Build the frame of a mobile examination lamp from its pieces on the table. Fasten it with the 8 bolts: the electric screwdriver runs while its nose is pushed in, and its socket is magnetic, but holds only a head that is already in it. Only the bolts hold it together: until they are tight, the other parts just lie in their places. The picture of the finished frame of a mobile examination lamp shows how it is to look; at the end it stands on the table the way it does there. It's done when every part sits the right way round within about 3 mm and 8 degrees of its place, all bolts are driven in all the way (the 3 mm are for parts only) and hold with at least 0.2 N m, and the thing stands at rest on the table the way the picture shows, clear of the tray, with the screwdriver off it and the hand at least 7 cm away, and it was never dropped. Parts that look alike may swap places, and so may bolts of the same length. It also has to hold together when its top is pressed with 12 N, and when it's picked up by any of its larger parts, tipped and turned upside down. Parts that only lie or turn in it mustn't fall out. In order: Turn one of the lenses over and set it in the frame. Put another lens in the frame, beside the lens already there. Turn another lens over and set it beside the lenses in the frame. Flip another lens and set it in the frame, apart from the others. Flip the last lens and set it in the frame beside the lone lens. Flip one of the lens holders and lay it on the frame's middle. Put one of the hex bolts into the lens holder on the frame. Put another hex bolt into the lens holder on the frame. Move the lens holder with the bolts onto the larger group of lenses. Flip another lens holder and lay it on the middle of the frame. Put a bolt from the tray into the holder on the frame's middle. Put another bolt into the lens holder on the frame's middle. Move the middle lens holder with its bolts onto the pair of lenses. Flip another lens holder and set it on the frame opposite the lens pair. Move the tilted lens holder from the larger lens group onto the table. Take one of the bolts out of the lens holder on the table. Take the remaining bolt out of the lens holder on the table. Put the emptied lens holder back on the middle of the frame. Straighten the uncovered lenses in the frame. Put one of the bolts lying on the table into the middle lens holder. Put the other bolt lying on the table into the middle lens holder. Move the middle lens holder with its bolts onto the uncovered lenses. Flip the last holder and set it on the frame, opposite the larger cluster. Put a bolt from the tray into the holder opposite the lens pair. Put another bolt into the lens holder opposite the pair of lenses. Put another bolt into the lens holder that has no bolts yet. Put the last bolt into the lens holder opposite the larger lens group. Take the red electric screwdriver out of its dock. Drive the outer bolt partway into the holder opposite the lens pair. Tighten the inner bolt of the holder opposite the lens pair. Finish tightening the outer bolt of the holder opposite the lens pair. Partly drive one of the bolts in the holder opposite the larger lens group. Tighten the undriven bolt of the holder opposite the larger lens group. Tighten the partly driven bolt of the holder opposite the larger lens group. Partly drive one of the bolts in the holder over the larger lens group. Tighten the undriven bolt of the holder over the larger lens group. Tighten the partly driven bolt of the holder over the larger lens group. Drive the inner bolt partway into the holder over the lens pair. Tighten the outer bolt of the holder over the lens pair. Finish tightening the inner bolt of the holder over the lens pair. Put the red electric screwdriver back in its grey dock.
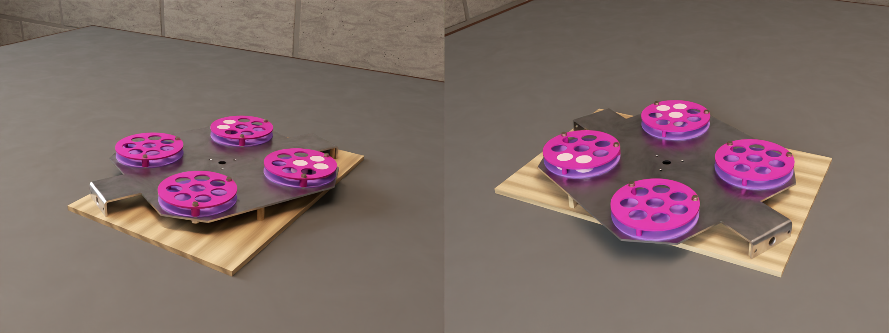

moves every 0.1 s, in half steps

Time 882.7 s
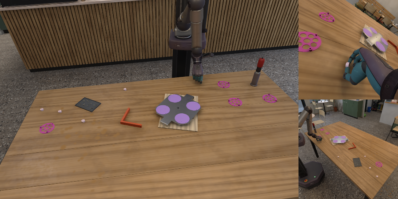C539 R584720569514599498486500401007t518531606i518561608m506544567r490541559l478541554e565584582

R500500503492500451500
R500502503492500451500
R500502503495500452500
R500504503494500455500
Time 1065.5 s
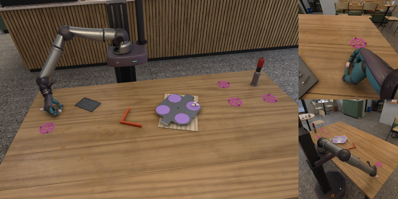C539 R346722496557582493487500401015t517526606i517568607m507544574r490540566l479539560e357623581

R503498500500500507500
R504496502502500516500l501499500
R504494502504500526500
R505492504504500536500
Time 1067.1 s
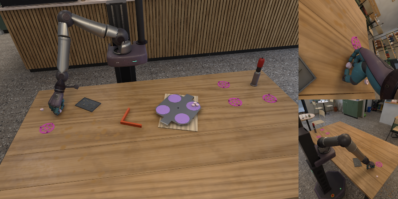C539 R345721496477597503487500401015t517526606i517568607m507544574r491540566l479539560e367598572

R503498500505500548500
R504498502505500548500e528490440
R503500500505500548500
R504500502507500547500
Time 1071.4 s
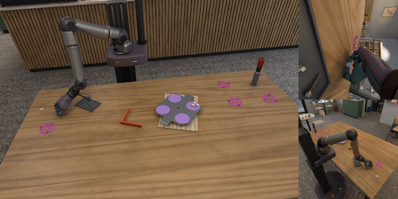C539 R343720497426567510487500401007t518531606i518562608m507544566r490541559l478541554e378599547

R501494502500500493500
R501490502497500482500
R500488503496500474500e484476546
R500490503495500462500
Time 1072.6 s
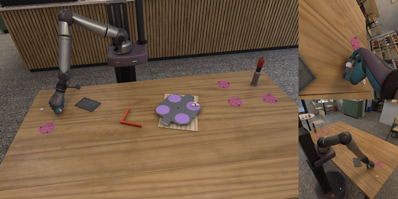C539 R345720496476597504487501401007t518531606i518562608m507544566r490541559l478541554e368596570

R500496503494500450500
R500498503492500449500
R498498501492500449500
R498500501492500449500
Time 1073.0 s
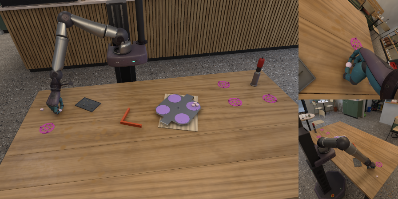C539 R346720496503600500487500401007t518531606i518562608m507544566r490541559l478541554e363601579

R498500501494500450500
R498502501494500450500
R500502503494500450500
R500504503492500451500t499501500
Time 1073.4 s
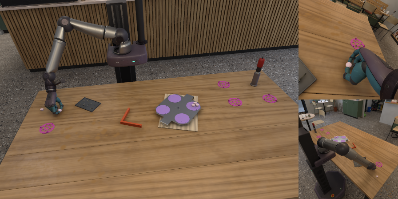C539 R346720496530595497487500401007t518531606i518562608m507544566r490541559l478541554e360610582

R500504503493500453500
R500506503495500459500
R501508502495500466500
R500508500497500475500
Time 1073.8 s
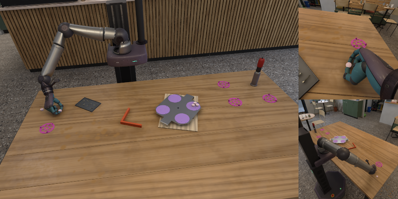C539 R347721496551586494487500401007t517531607i518562608m507544566r490541559l478541554e357620583

hold
R500502500500500493500
hold
Rt500502499
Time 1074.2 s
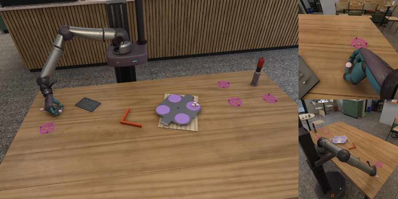C539 R347722496557582493487500401007t517531607i518562608m507544566r490541559l478541554e356623582

hold
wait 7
Rt500501499i500498499
Rt500501500i500499500
Rt500498500i500502500
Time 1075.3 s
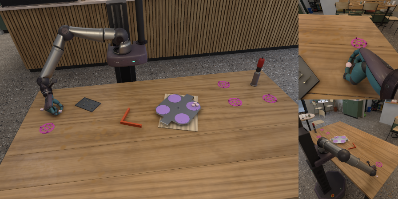C539 R347722496557582493487500401008t517531607i518562608m507544566r490541559l478541554e356623582

Rt500496500i500504500
Rt499494499i499507499m500500502r500500501l500499501
Ri499506500m500500504r500500503l500498503
Rt500497500i499503500m500500506r500500504l500499505
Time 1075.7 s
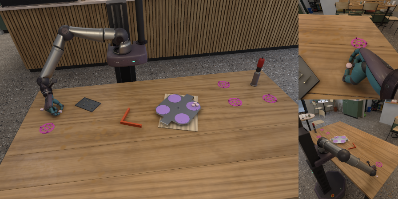C539 R347722496557582493487500401017t516524606i517569608m507544569r490541561l478539556e356623582

Rr500500504l501499506
Rm499500503l501500504
Rr500500503l501500503
Rm500500501r500499503
Rr500499503
Rt500501500m500500501r500499502
hold
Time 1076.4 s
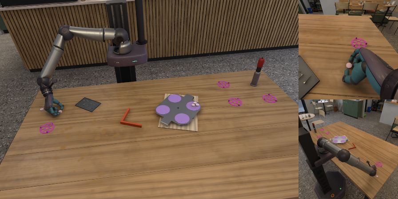C539 R347722496556582493487500401018t517524606i517570608m506543574r490540567l479539561e356623582

hold
Rl500500499
hold
Rr499500500
Rr499500499
Rl499500499
Rr500501499
hold
hold
hold
Rr501500499l501501499
hold
Rl501500500
hold
hold
hold
hold
Rr499500500
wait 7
Rl500500501
hold
hold
hold
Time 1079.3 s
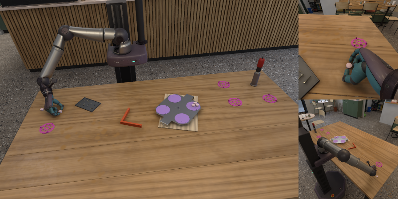C539 R347722496556582493487500401017t517525606i517570608m506543574r490540566l479539560e356623582

hold
hold
hold
Rl500499500
hold
hold
Rl501500500
hold
Rr501500500
hold
Rl500501499
hold
Rr499500500
hold
hold
Rl500500501
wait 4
Rl500499500
hold
R503500500500500503500
R503498500500500507500l501500500
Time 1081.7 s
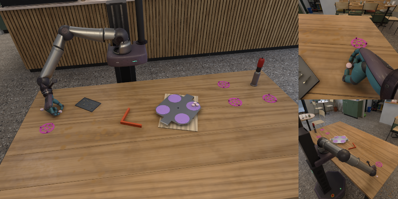C539 R347722496556583493487500401017t517525606i517570608m506543574r490540566l479539560e356623582

R503498500502500516500
R501496502503500525500
R501496502503500535500
R501496502505500541500
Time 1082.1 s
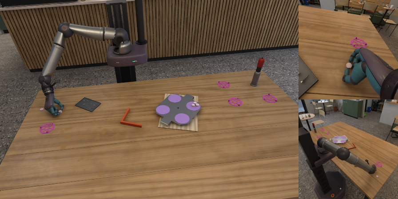C539 R347722496547588494487500401017t517525606i517570608m506543574r490540566l479539560e357618582

R503496500504500544500
R503496500506500545500
R503498500506500545500
R503498500506500545500
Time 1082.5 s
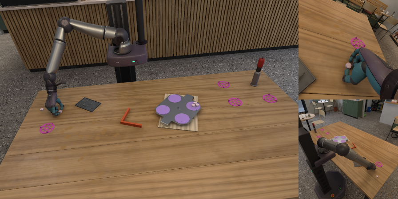C539 R346722496525597497487500401017t517525606i517570608m506543574r490540566l479539560e360610582

R503498500503500542500
R503500500503500538500
R501500502503500528500
R501502502503500518500
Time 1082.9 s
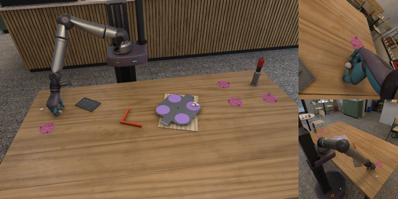C539 R345722496503600499487500401017t517525606i517570608m506543574r490540566l479539560e362604580

hold
R503500500501500504500
hold
hold
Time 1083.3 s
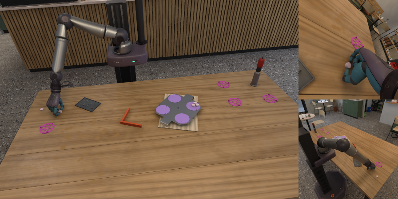C539 R345722496500600500487500401017t517525606i517569607m506543574r490540566l479539560e363603578

hold
hold
hold
Ri500500501
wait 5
Rt500505500i500495500
hold
Ri501495500
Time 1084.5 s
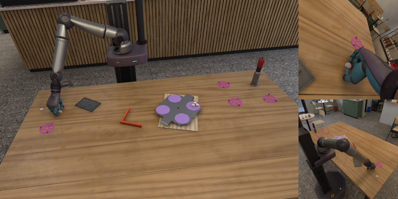C539 R345722496500600500487500401011t517528606i517566608m506543574r490540566l479539560e363603578

Ri501495500
Ri501495500
Rt501502500i500498500
Rt501500499m500500499
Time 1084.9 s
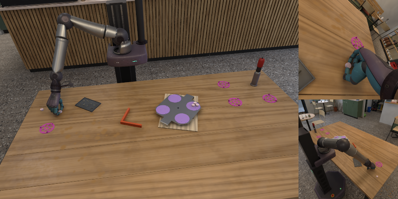C539 R345722496500600500487500401008t517530607i518562608m506543574r490540566l479539560e363603578

Rt500502499i500498499m500500497r500500497l500500498
R501500502l500500497
Rt500503499i500496499m500500497r500500497
Rm500500497r500500497l501501497
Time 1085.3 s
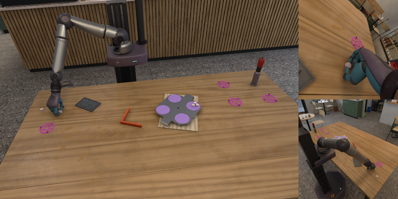C539 R345722496500600500487500401007t517530606i518562607m506543571r490540563l479539557e363603578

Rt500503499m500500497
Ri501496499m500500497r500500497l500501498
Rm500500497r500501498l500501498
Rr500501498
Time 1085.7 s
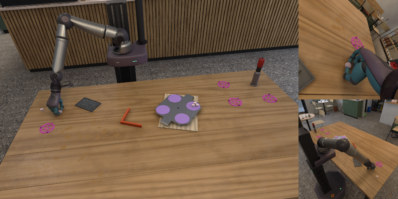C539 R345722496500600500487500401007t517531606i518562608m506544567r490540560l479540554e363603579

Rm500501498
Rr500501499
hold
Rr500501499
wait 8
R503498500
R503494500
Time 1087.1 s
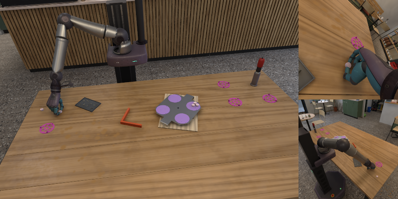C539 R345722496500600500487500401007t517531606i518562608m506545565r490542558l479541553e363603579

R504486499
R508478497
R520470490
R538468480500498500500t500502499
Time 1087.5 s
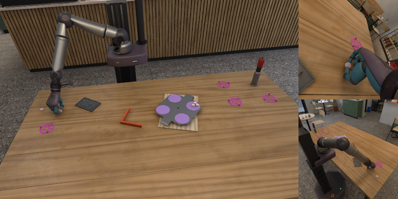C539 R346720496500600500487500401007t517531606i518562608m506545565r490542558l479541553e364601578

R559472465
R578476451500496500500
R597484440
R609488436500496500500
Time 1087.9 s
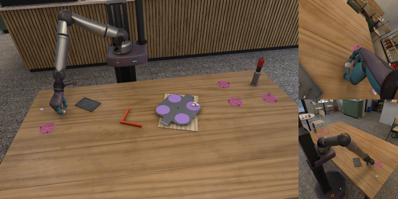C539 R356716489500600500488500401007t517531607i518562608m506545565r490542558l479541553e368596571

R622492436500496500500
R627492440
R632494447500496500500
R632494451
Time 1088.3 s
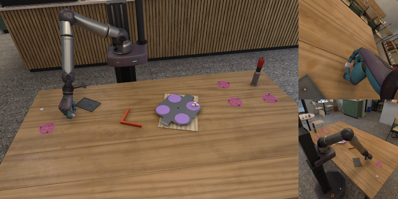C539 R375715479500600500490500400007t517531607i518562608m506545565r490542558l479541553e375592559

R634494457500496500500
R637496460500496500500i500495498e564482429
R637494467500496503500
R637496475501496502500
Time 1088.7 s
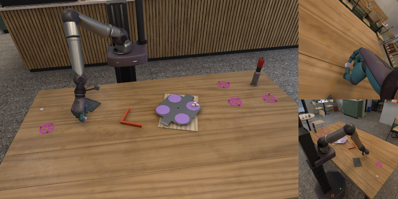C539 R393714472500600500492500400007t517531607i518562608m506545565r490542558l479541553e385589547

R639496481500496500500
R640494485500496500500e572488446
R639494491500496500500
R639494498500496500500
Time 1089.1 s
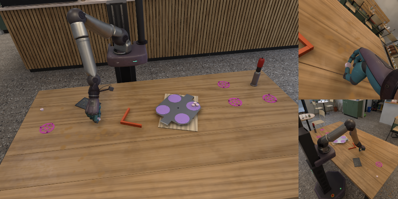C539 R415714468500600500494500400007t517531607i518561608m506545565r490542558l479541553e397587538

R640494505500494500500
R640494510
R641492517500496500500
R642494523500496500500e581494466
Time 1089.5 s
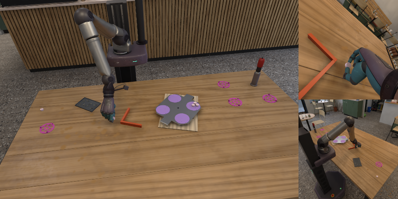C539 R440713469500600500497500400007t517531607i518561608m506545565r490542558l479541553e410585531

R641494531500496500500
R640494537500496500500
R637494542500496500500
R634494549500494500500e578502478
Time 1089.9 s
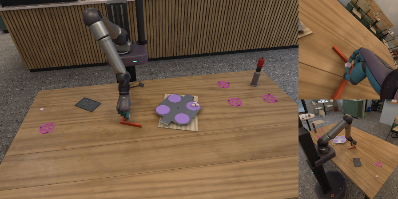C539 R462712473500600500499500400007t517531607i518561608m506545565r490542558l479541553e422584526

R631494555
R628494561500494500500
R625494567e577508486
R620494574500496500500
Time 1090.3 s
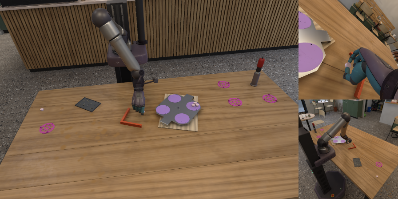C539 R483711482500600500502500400007t517531607i518561608m506545565r490542558l479541553e435585524

R617494580500496500500
R613492584500494500500
R612492589e581512496
R608492595500494500500
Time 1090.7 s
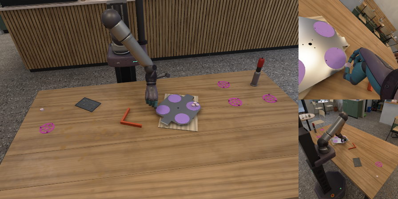C539 R501710494500600500504500400007t517531607i518561608m506545565r490542558l479541553e447586523

R602492599
R596494601500496500500
R583494598500496500500
R572494589
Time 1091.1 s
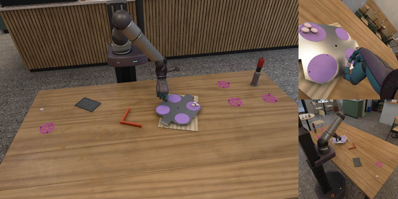C539 R515710507500600500506500400007t517531607i518561608m506545565r490542558l479541553e460588523

R555494569500496500500t499502499
R539496551
R522496531
R510498517
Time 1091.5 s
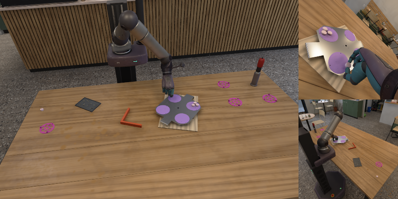C539 R525709518500600500508500400007t517531607i518561608m506545565r490542558l479541553e468589525

R503498508
hold
hold
hold
Ri501495497
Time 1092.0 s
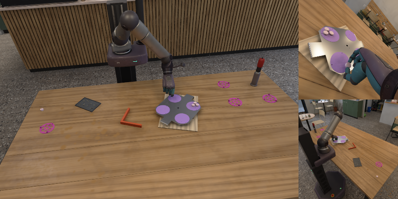C539 R526709519500600500508500400007t517531607i518561608m506545565r490542558l479541553e469589525

hold
hold
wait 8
Ri501496498
hold
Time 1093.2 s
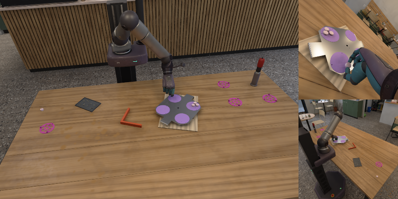C539 R526709519500600500508500400007t517531607i518561608m506545565r490542558l479541553e469589525

hold
hold
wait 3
Rt501501499
hold
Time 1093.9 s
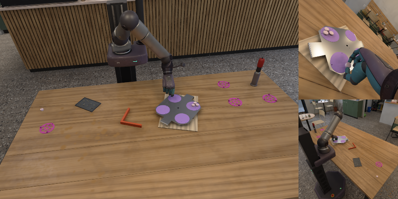C539 R526709519500600500508500400007t517531607i518561608m506545565r490542558l479541553e469589525

hold
hold
Rt499502499
hold
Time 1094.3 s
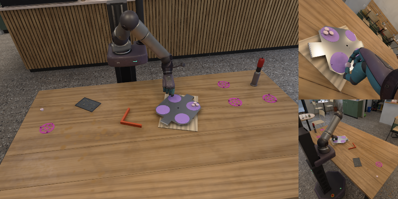C539 R526709519500600500508500400007t517531607i518561608m506545565r490542558l479541553e469589525

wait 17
Rt500502499
hold
R498504501
R497510500
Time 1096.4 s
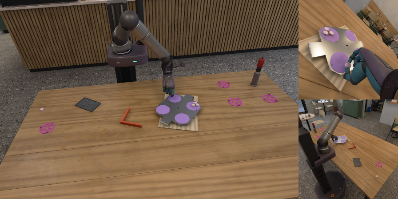C539 R526709519500600500508500400007t517531607i518561608m506545565r490542558l479541553e469589525

R497520500e508522487
R497526500498500501500
R497528500
R497524500
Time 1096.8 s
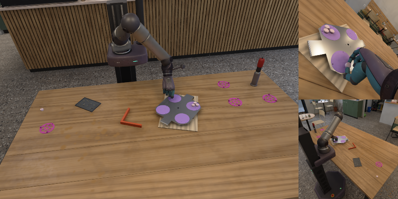C539 R525713519499600499508500400007t517531607i518561608m506545565r490542558l479541553e470592523

R498516501
R498510501
hold
hold
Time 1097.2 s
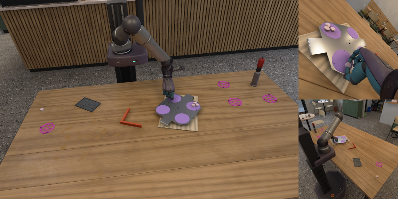C539 R525715518499600499508499400007t517531607i518561608m506545565r490542558l479541553e471594523

hold
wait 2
Rt501502499
hold
hold
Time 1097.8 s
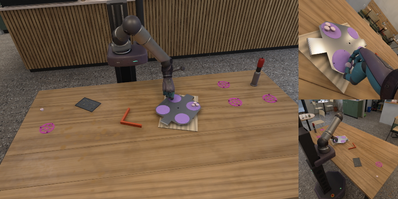C539 R525715518499600499508499400007t517531607i518561608m506545565r490542558l479541553e471595522

hold
hold
hold
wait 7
Rt499502498
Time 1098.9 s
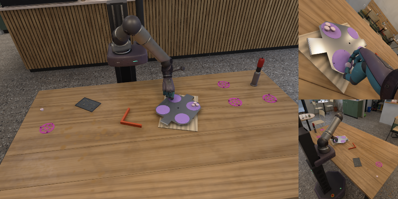C539 R525715518499600499508499400007t518531607i518561608m506545565r490542558l479541553e471595522

hold
hold
Rt500501499
hold
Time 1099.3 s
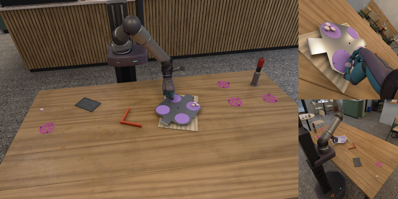C539 R525715518499600499508499400007t517531606i518561608m506545565r490542558l479541553e471595522

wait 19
R497500502
hold
hold
hold
hold
hold
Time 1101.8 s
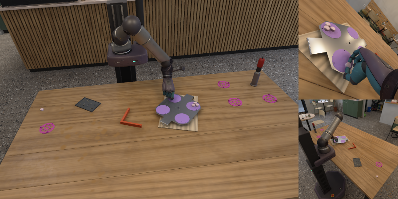C539 R525716518499600499508499400007t517531606i518561608m506545565r490542558l479541553e471595522

hold
hold
hold
hold
hold
hold
hold
R497498500
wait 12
Rt500501500i500498499
Rt500500499i500499500
